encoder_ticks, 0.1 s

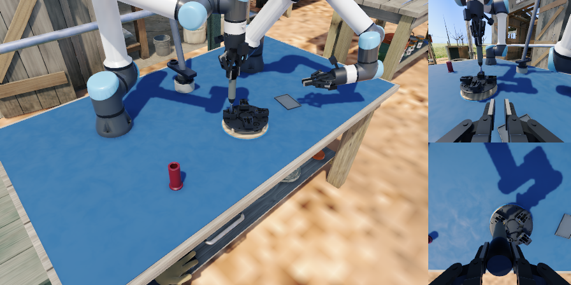R joints 35 0 104 104 91 35, 379 -41 255, 2 -1 -100, 0 100 -1, 34. L joints -18 35 90 48 58 7, 508 291 142, -63 -75 -19, -77 64 0, 15. Camera 1108 -781 788, -57 50 -65, 66 75 0
2444,2045,3232,3228,3084,2443,34,1844,2447,3075,2598,2713,2126,15

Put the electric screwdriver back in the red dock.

2444,2043,3236,3231,3084,2443,25,1844,2447,3075,2598,2713,2126,15
